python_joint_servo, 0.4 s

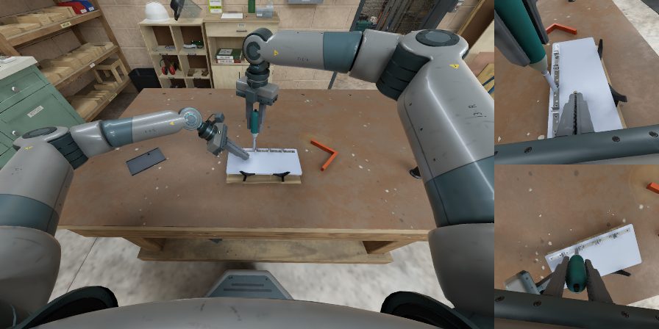R joints 101 15 -97 83 -78 87 -84, 650 -18 174, -1 1 -100, -49 -87 0, 32. L joints 75 39 -87 100 -76 47 -40, 604 19 61, 0 -71 -70, -100 0 0, 3. Torso joints 613. Base. Camera 133 2 573, 64 1 -77, 2 -100 0
right.servo_j([1.767, 0.259, -1.700, 1.444, -1.368, 1.512, -1.460])
right.gripper.move(0.032)
left.servo_j([1.310, 0.673, -1.522, 1.749, -1.324, 0.822, -0.694])
left.gripper.move(0.003)
torso.move(0.613)
base.move(0.000, 0.000, 0.000)

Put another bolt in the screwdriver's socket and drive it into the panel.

right.servo_j([1.759, 0.426, -1.608, 1.599, -1.325, 1.424, -1.461])
right.gripper.move(0.000)
left.servo_j([1.310, 0.669, -1.528, 1.747, -1.334, 0.819, -0.687])
left.gripper.move(0.000)
